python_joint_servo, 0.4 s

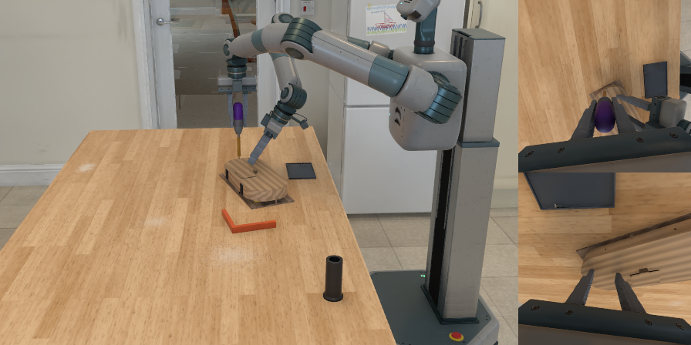R joints 110 15 -122 121 -118 72 -57, 599 -61 837, 52 -9 -85, 17 99 0, 50. L joints 116 -7 -120 65 -51 74 -30, 648 -113 946, 0 0 -100, -100 0 0, 34. Torso joints 592. Base. Camera 646 1947 1562, -3 -93 -36, -100 4 -1
right.servo_j([1.922, 0.267, -2.129, 2.109, -2.051, 1.263, -1.003])
right.gripper.move(0.050)
left.servo_j([2.030, -0.126, -2.103, 1.138, -0.885, 1.296, -0.529])
left.gripper.move(0.034)
torso.move(0.592)
base.move(0.000, 0.000, 0.000)

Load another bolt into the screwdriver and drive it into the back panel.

right.servo_j([1.922, 0.267, -2.129, 2.108, -2.051, 1.262, -1.005])
left.servo_j([2.021, -0.126, -2.110, 1.145, -0.894, 1.284, -0.525])
left.gripper.move(0.024)
